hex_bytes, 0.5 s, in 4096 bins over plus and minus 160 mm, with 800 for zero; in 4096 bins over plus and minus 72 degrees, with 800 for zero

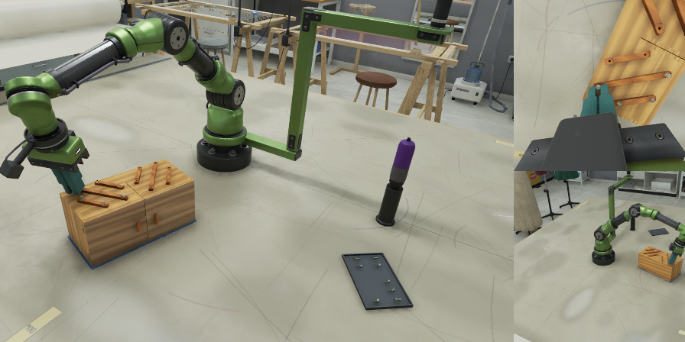R -345 451 667, 6 96 27, 98 0 -21, 6. Camera 1348, 3 51 86, 100 -6 0

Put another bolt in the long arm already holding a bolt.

7FB800816800800800FF8
